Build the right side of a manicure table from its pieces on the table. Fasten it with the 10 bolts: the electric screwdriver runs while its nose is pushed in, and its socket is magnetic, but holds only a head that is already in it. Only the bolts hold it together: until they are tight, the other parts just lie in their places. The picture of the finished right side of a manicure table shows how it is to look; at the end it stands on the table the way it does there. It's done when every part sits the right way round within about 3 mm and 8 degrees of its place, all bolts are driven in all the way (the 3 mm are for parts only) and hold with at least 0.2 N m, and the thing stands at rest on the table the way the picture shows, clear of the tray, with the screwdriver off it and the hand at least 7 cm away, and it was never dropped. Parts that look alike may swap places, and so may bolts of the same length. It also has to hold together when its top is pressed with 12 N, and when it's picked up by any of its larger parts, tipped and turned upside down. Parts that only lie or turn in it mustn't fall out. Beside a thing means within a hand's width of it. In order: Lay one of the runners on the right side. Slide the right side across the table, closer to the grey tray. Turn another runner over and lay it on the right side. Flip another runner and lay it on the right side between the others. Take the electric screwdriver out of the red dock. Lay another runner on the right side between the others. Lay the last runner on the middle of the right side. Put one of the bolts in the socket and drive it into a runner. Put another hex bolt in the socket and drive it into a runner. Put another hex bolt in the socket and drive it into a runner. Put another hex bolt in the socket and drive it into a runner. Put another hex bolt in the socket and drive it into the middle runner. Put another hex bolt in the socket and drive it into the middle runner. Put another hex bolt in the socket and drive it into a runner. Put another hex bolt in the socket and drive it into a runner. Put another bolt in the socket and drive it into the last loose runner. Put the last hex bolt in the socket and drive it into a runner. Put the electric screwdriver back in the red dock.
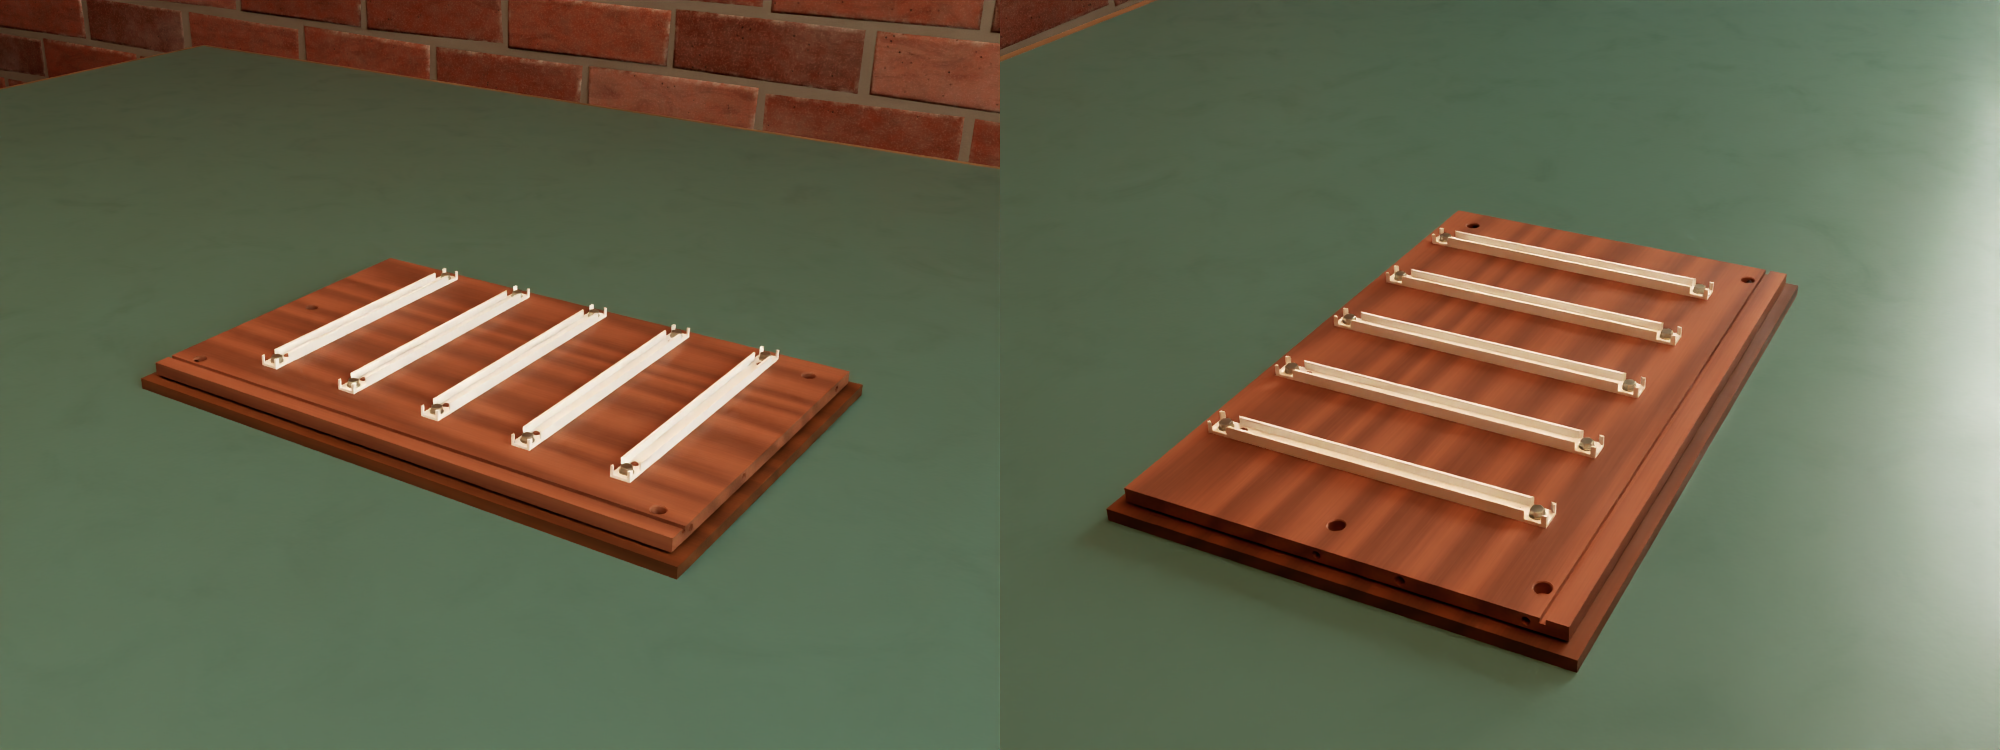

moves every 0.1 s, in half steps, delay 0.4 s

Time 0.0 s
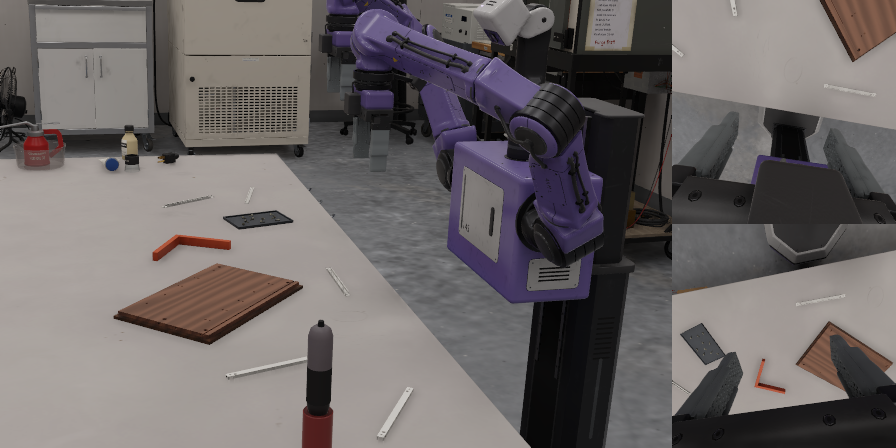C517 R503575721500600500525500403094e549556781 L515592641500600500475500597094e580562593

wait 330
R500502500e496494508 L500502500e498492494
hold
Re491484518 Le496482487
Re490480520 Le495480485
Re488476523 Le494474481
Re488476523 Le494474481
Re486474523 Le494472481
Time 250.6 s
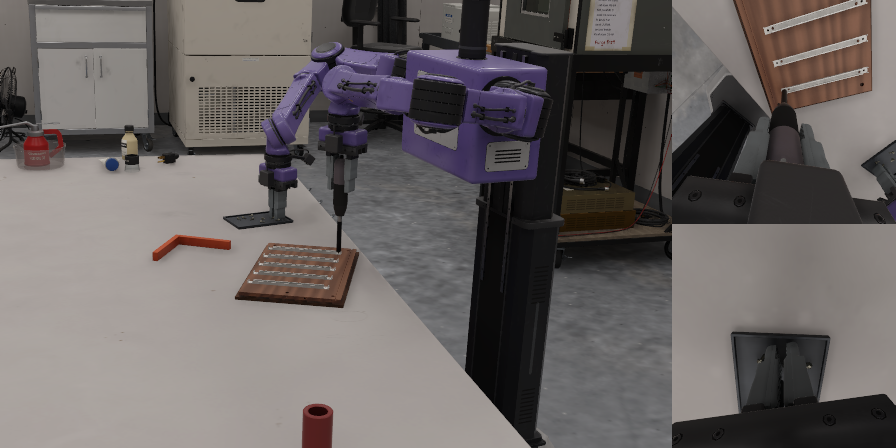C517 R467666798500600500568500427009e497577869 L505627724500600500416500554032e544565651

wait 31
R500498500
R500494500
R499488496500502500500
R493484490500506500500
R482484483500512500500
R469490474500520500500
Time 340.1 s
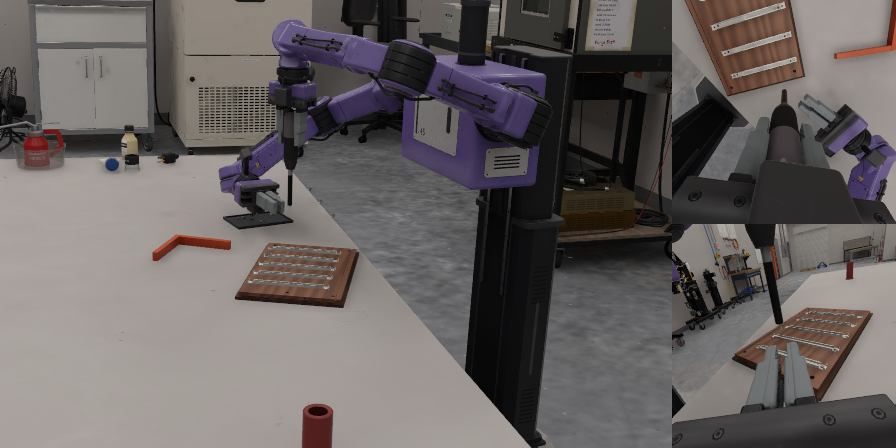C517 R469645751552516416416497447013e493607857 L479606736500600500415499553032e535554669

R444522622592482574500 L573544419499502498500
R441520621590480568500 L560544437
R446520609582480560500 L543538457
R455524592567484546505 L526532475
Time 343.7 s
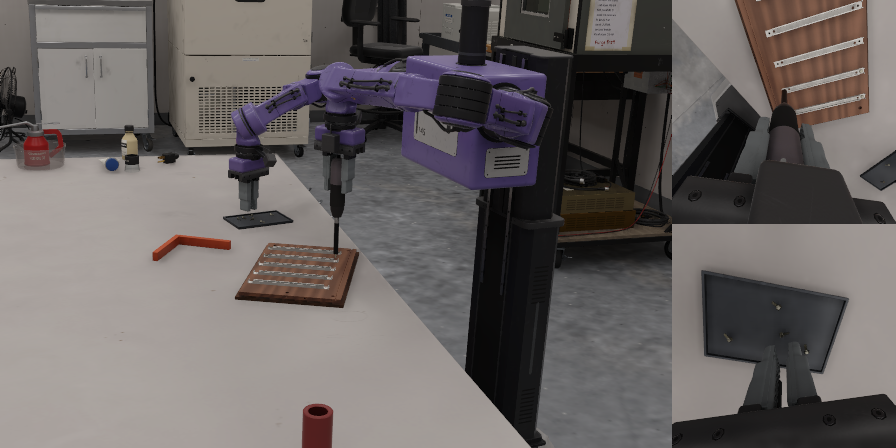C517 R450660794500600500436500423012e494591864 L503624710500600500416500554032e554563644

R515520489 L498508501
R514520491 L498506501
R509518495
R503514497
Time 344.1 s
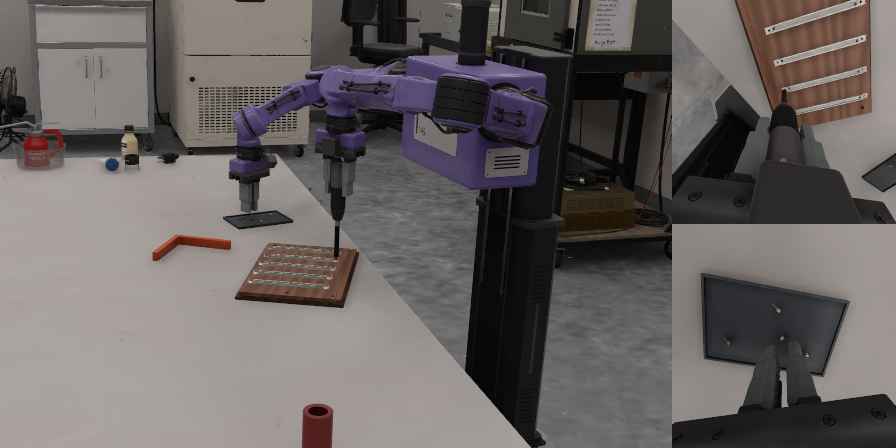C517 R451661793500600500436500423012e494591864 L503626711500600500416500554032e554564644

hold
hold
hold
R500500500
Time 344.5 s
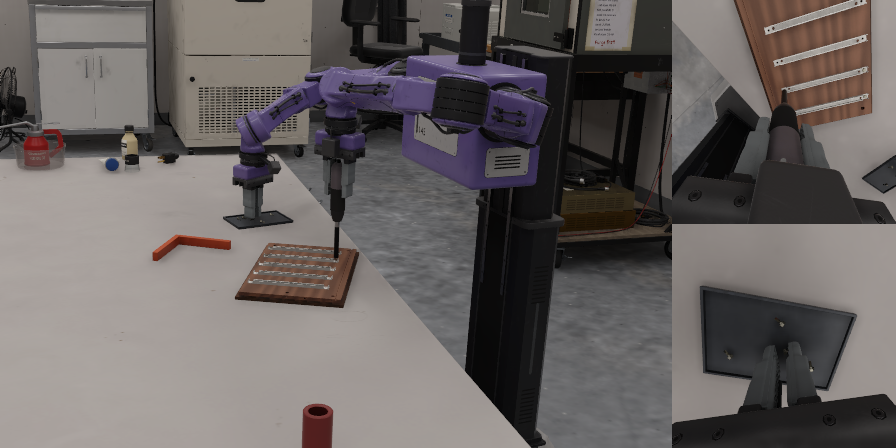C517 R453664792500600500436500423012e493592863 L503626711500600500416500554032e553564644

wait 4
R501500497
hold
hold
hold
R502498499500500500497
hold
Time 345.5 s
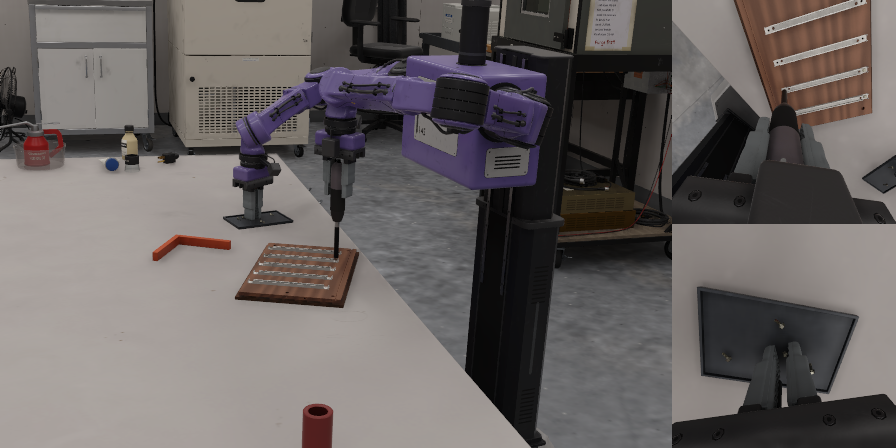C517 R453665792500600500436500423012e493592863 L503626711500600500416500554032e553564644

hold
R500500500500500500497
hold
hold
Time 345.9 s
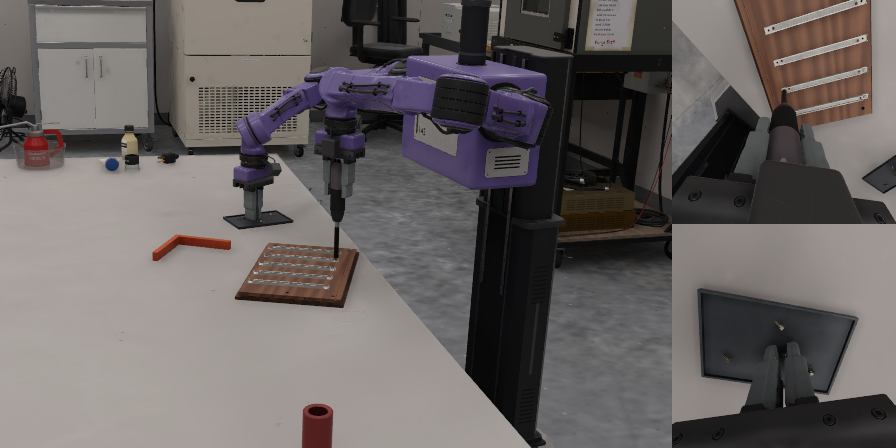C517 R453664792500600500436500423008e493592863 L503626711501600500416500554032e553564644

hold
hold
hold
hold
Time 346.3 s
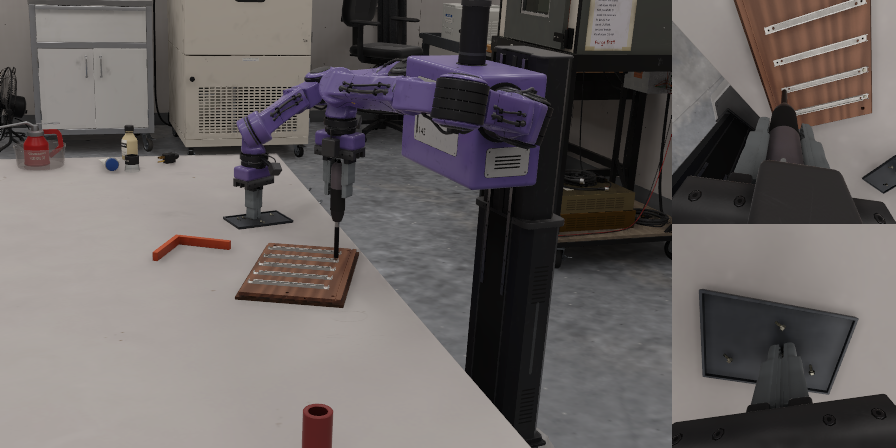C517 R453664792500600500436500423003e493592863 L503626711500600500416500554032e553564644

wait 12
L500502500
L500498500
L501494502
L501494502
hold
L500498500
L500502500
L500506500
L500506500
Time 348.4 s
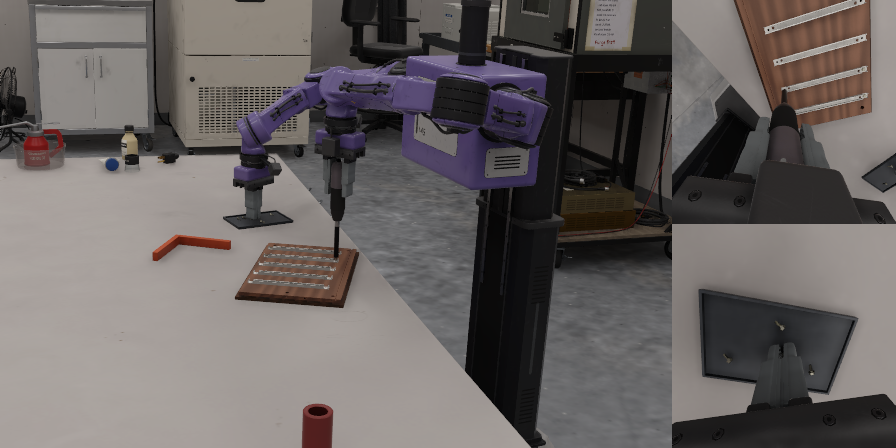C517 R453664792500600500436500423003e493592863 L503626711500600500416500554032e553564644

hold
L498506501
hold
hold
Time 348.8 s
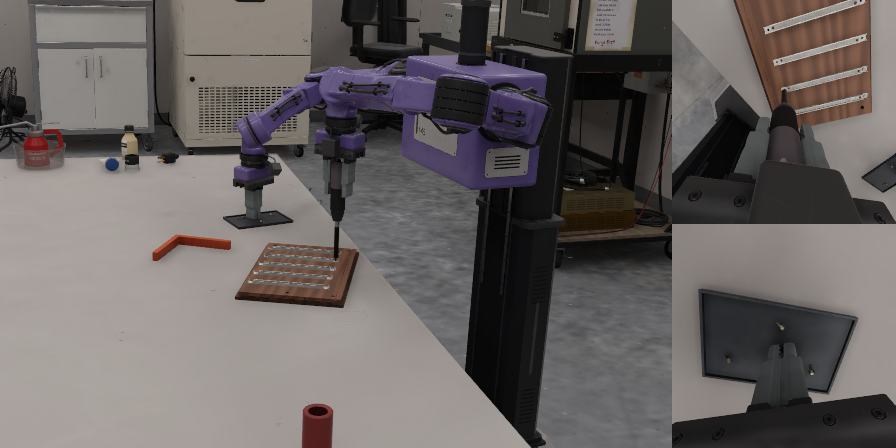C517 R453664792500600500436500423003e493592863 L503626711500600500416500554032e553564644

L500504500
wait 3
L500502500
L500498500
L500494500
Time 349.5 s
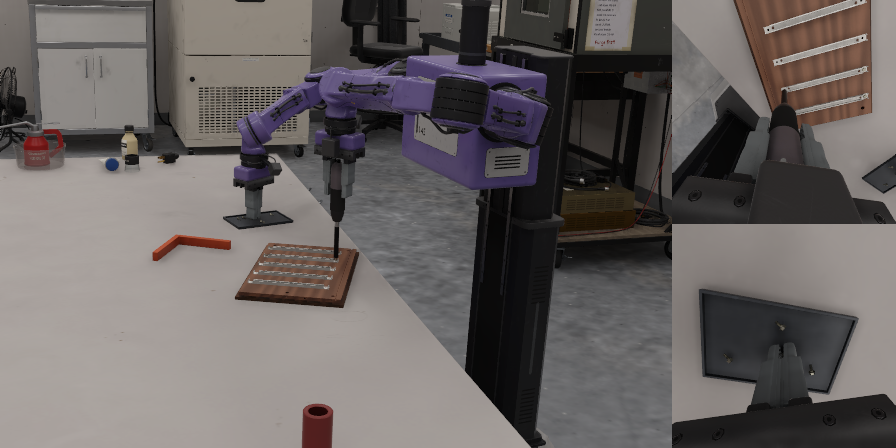C517 R453664792500600500436500423003e493592863 L503626711500600500416500554032e553564644

hold
hold
L500498500
L500502500
L500504500
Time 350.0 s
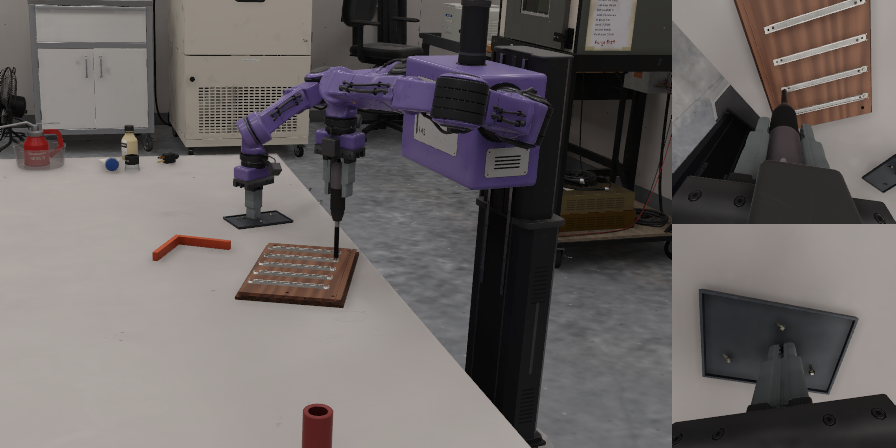C517 R453664792500600500436500423003e493592863 L503626711500600500416500554032e553564644

L500506500
hold
L500506500
hold
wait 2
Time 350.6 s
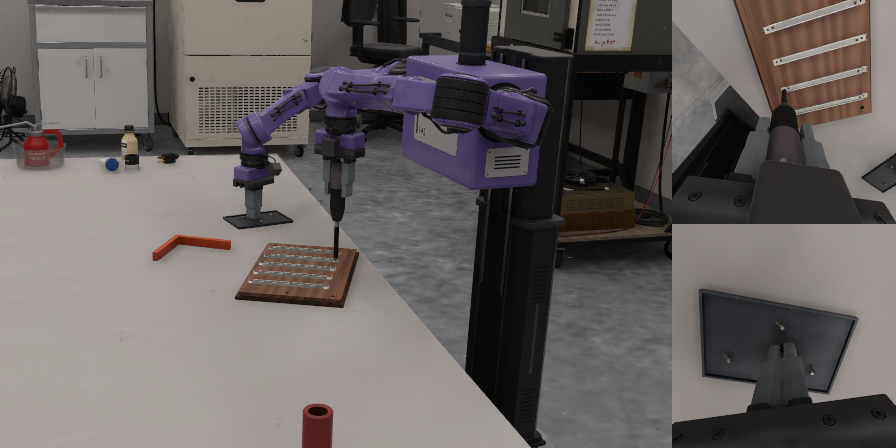C517 R453664792500600500436500423003e493592863 L503626711500600500416500554032e553564644

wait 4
L499500498
L499494498
hold
hold
L500498500
L500500500
L500504500
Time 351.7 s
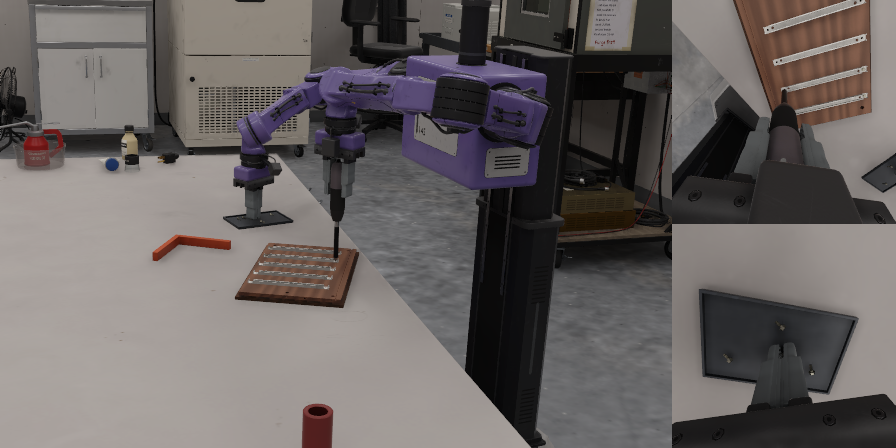C517 R453664792500600500436500423003e493592863 L503626711500600500416500554032e553564644

L500506500
hold
L500502500
hold
